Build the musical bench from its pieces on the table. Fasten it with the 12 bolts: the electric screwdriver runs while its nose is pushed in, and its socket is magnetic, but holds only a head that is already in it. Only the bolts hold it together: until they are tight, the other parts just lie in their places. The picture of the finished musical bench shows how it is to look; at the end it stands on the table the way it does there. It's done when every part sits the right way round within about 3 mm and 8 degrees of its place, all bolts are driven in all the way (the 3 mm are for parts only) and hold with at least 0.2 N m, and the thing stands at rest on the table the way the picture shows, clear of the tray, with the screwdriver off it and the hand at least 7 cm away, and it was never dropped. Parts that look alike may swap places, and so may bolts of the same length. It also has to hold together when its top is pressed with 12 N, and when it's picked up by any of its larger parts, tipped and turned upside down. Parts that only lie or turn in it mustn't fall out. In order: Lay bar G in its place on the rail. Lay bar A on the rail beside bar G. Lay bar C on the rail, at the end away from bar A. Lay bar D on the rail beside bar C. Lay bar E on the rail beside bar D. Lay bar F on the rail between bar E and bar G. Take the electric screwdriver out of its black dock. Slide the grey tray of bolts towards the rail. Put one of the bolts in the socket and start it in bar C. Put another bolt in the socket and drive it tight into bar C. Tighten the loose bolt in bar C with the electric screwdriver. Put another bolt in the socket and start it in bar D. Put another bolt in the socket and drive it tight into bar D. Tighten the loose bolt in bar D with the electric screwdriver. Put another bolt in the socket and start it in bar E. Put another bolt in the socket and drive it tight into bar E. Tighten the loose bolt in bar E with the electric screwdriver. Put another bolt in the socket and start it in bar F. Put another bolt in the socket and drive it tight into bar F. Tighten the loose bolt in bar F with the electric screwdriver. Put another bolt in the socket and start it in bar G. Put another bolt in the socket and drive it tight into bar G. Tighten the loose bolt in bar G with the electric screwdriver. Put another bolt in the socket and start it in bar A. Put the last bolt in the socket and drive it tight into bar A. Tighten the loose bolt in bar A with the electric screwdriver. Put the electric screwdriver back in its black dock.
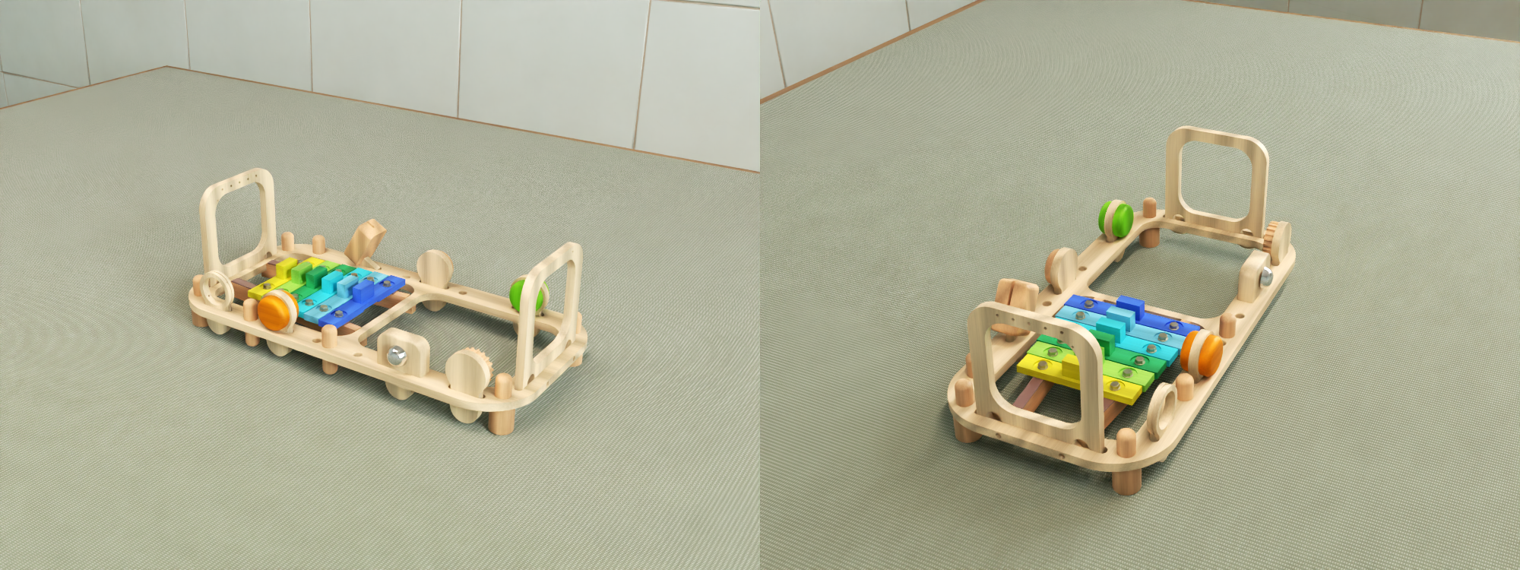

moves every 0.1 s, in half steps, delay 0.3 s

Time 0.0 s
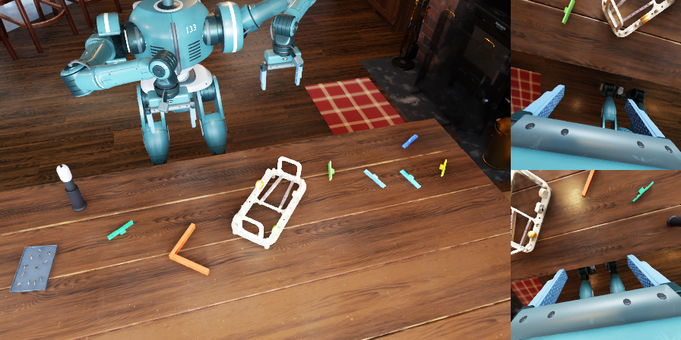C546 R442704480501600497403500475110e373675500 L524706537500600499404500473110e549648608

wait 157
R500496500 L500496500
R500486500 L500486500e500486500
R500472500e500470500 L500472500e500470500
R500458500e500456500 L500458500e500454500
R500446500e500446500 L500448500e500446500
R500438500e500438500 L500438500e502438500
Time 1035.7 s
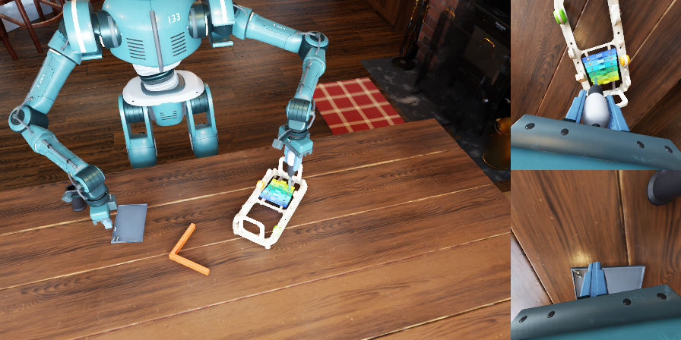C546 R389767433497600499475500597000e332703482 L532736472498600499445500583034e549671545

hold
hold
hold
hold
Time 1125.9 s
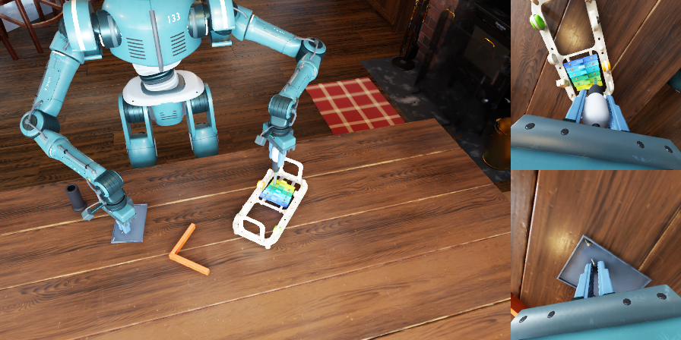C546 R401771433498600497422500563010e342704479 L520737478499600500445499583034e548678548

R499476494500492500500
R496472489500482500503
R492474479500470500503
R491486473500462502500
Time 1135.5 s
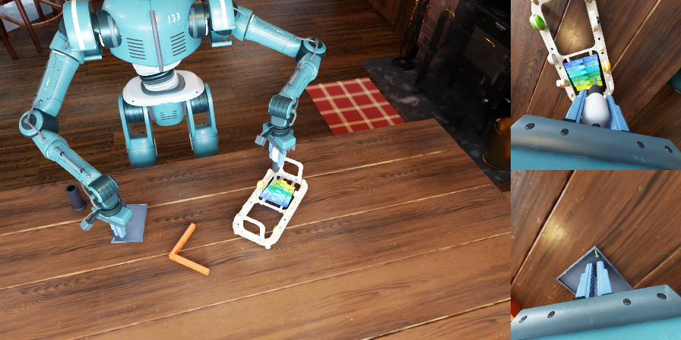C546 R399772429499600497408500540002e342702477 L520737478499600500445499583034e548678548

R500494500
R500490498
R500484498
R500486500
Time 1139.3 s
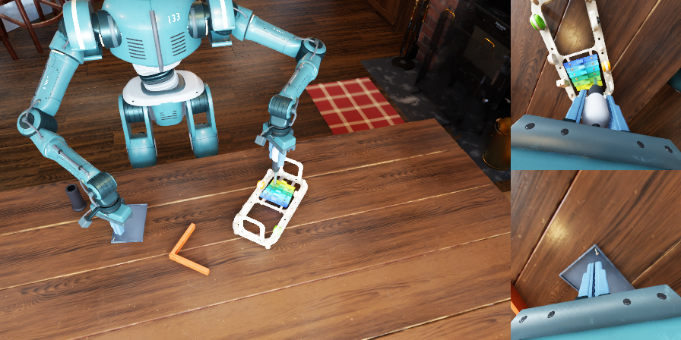C546 R399768429498600497408500540002e341701477 L520737478499600500445499583034e548678548

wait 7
L500506500
L500508500
L500510500
L500510500
hold
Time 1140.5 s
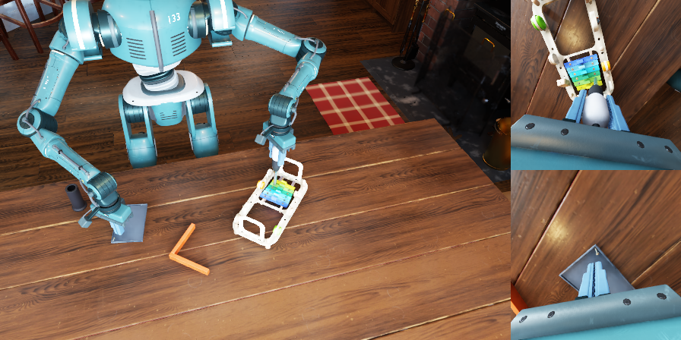C546 R399768429498600497408500540002e341701477 L520736478499600500445499583034e548678548

L500510500
hold
L500510500
L500510500
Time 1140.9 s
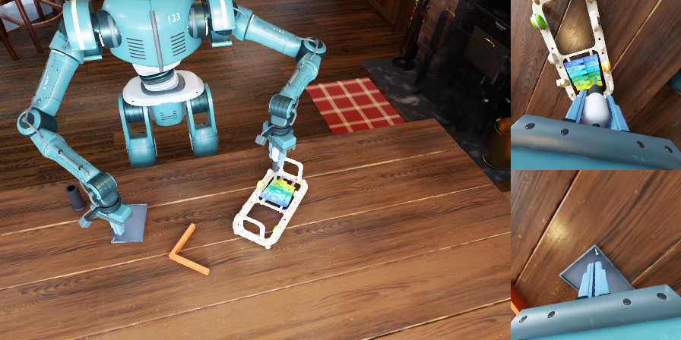C546 R399768429498600497408500540002e341701477 L520737478499600500444499583034e548678548

L500512500
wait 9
Le491532506
hold
hold
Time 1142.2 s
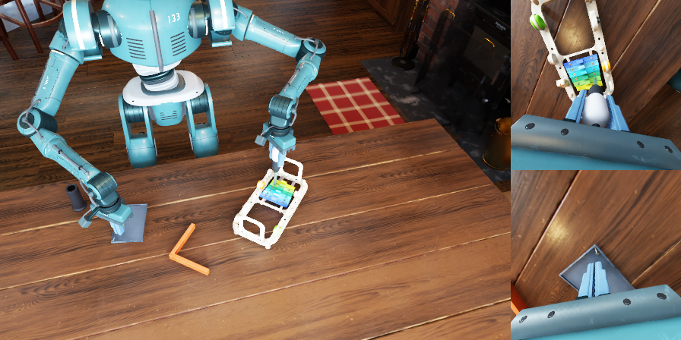C546 R399768429498600497408500540002e341701477 L520737478499600500445499583034e548678548

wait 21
L500510500
L500508500
L500504500
L500500500
L505498495503500506500
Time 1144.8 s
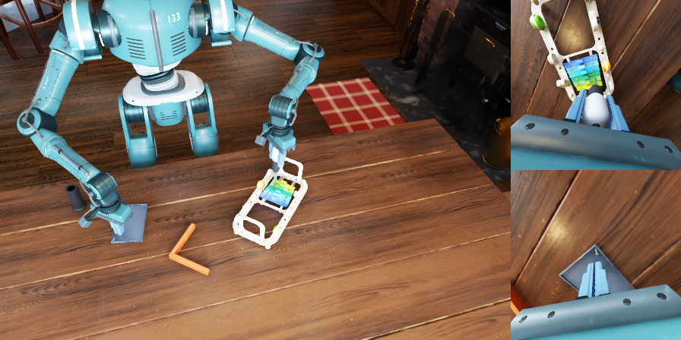C546 R399768429498600497408500540002e341701477 L520737478499600500445499583034e547682548

L511498494504500511500
L520502490508500519500
L528502487511500524500
L531506482515500528500
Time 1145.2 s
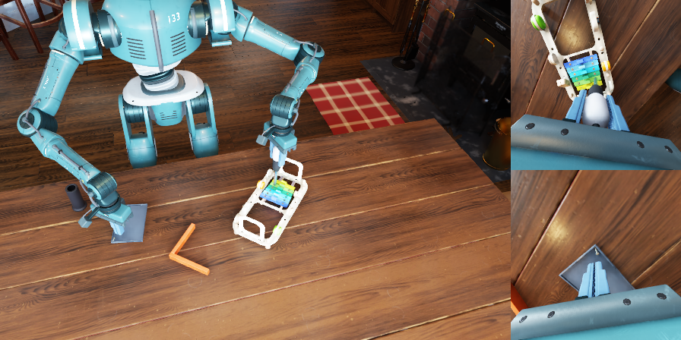C546 R399768429498600497408500540002e341701477 L521736477496600502445497583034e547682548

L533506479517500527500
L533508481515500528500
L532508484513498526500
L526502487510498520500
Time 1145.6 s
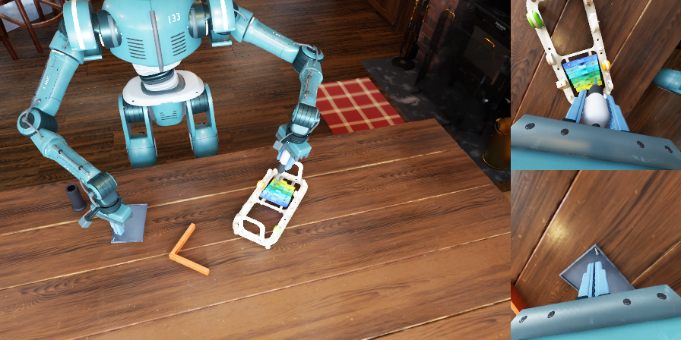C546 R399768429498600497408500540002e341701477 L526737474477597511447478582034e546682544

L517494491507500513500
L507486497
L502478500500500498500
L498474502494500489500
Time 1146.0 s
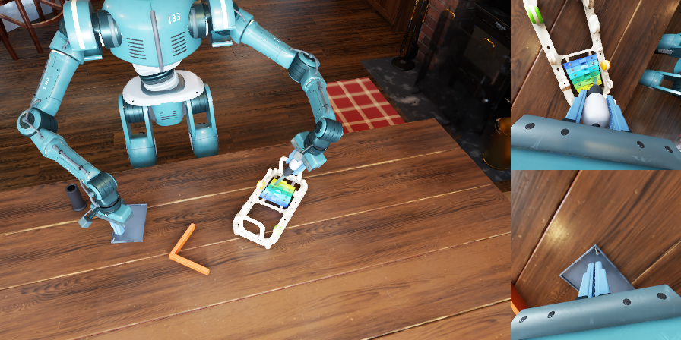C546 R399768428498600497408500540002e341701477 L532738471460589520452461579034e542684535

L497472505488500480500
L494476503484500470500
L498478500481500467500
L498482498481500465500
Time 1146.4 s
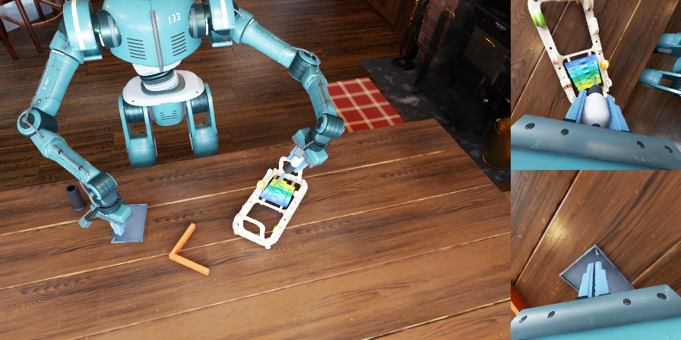C546 R399769428498600497408500540002e341701477 L532734471464592518451465580034e542682535

L498486498483500467500
L496492499487500474500
L498494500491500483500
hold
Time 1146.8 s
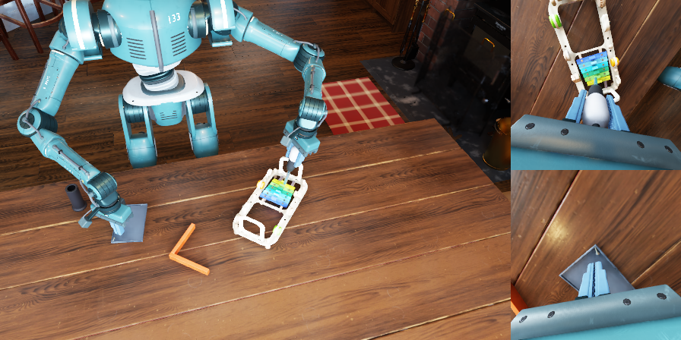C546 R399769429498600497408500540002e341701477 L532730471488599505445489583034e546680542

L502498500
L500500500500500500500
hold
hold
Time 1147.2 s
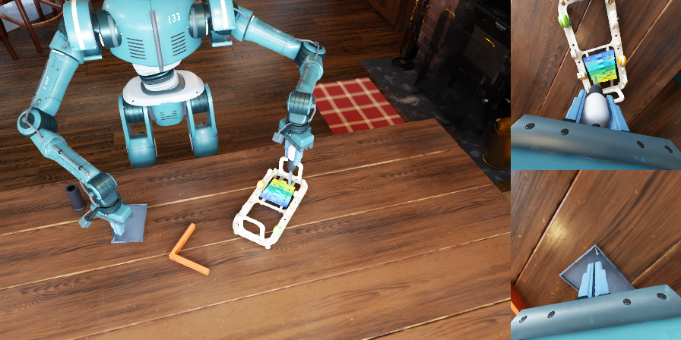C546 R399768429498600497408500540002e341701477 L532729471498600500445499583034e547679545

L500498500
hold
hold
hold
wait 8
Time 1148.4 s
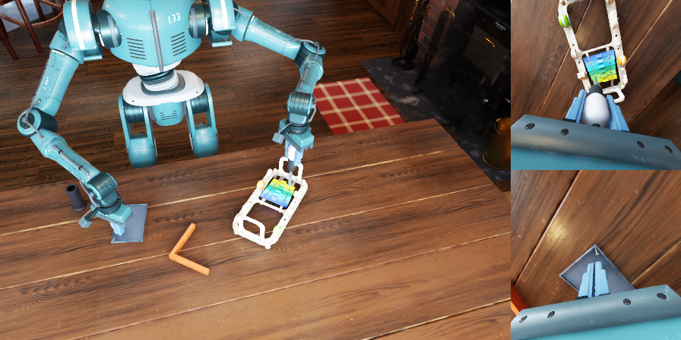C546 R399769429498600497408500540002e341701477 L532729471498600500445499583034e547679545

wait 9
L500504500
L502512502
L502520502
L502520502
L502516502
L502514502
L500510500
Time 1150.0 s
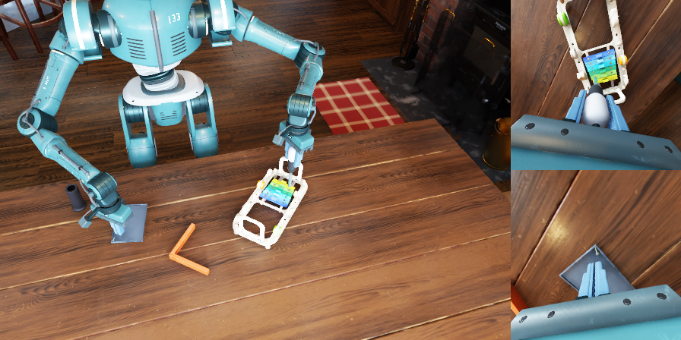C546 R399769429498600497408500540002e341701477 L532732471498600500445499583034e547680545

hold
L500500498
hold
hold
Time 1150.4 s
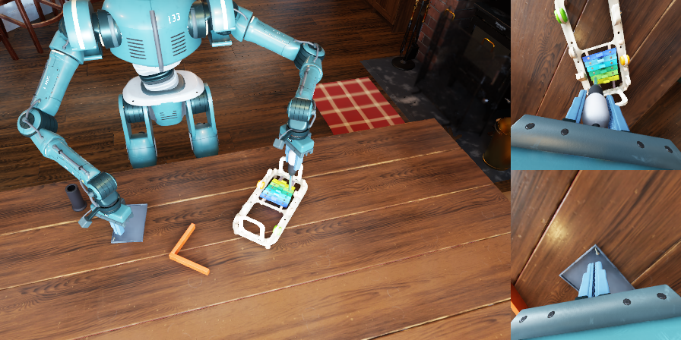C546 R399769429498600497408500540002e341701477 L532735471498600500445499583034e547681546

hold
L500502502
hold
L498500502
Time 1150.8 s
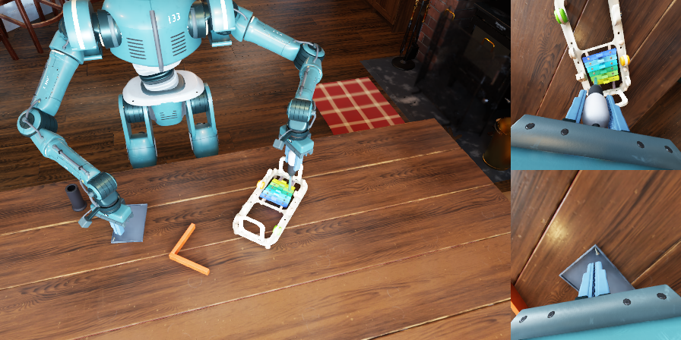C546 R399769429498600497408500540002e341701477 L532735471498600500445499583034e547681545

hold
L498500498
hold
L499500496
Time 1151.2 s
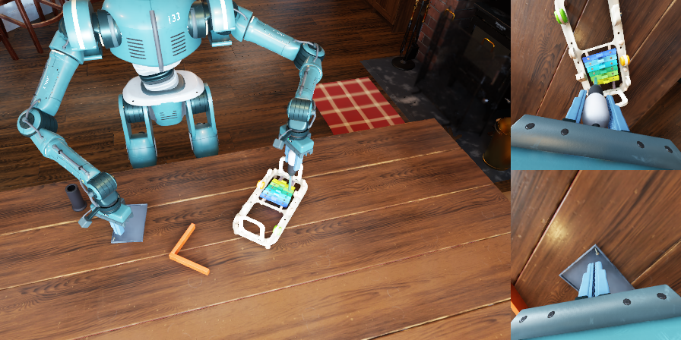C546 R399769429498600497408500540002e341701477 L532735471498600499445500583034e547681546

L504498497
L504498499
L502500502
L500500502
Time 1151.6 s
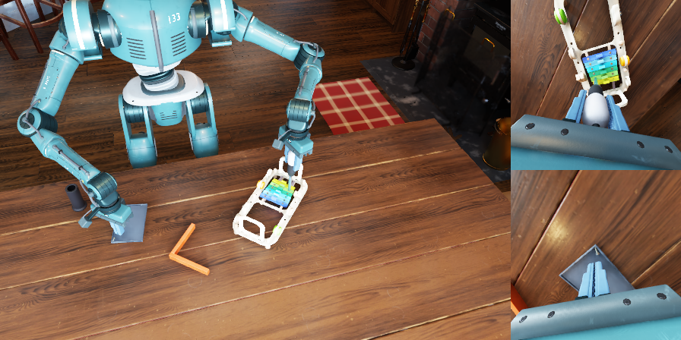C546 R399769429498600497408500540002e341701477 L532735471498600500445499583034e547681545

hold
L500500500
hold
hold
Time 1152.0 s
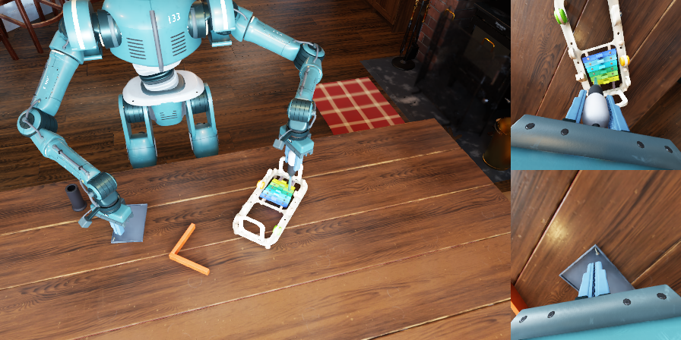C546 R399769429498600497408500540002e341701477 L532735471498600500445499583034e547681546

hold
hold
hold
hold
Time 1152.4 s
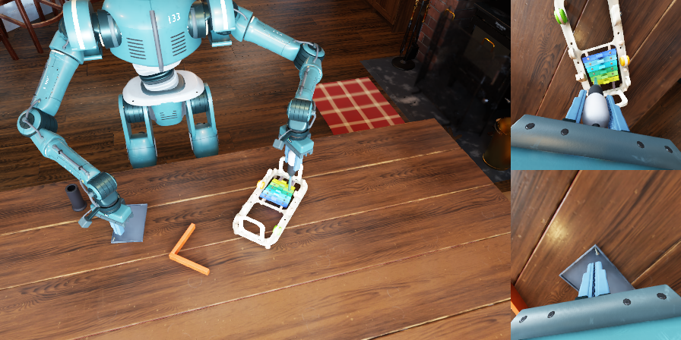C546 R399769429498600497408500540002e341701477 L532735471498600500445499583034e547681546

hold
hold
hold
hold
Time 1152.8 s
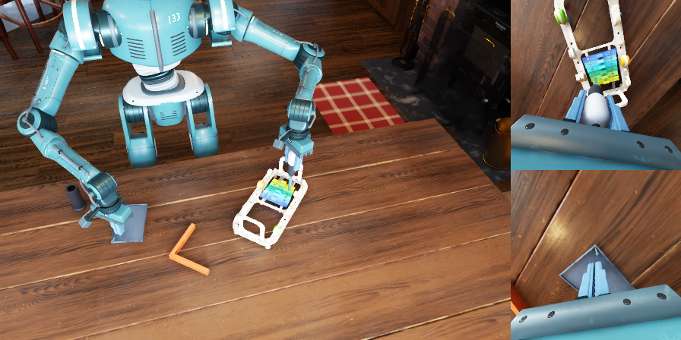C546 R399769429498600497408500540002e341701477 L532735471498600500445499583034e547681546

hold
hold
hold
hold
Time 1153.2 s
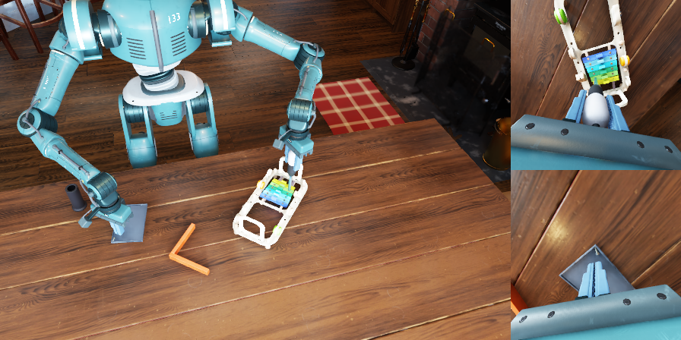C546 R399769429498600497408500540002e341701477 L532735471498600500445499583034e547681546

hold
hold
hold
L498500500500492498500
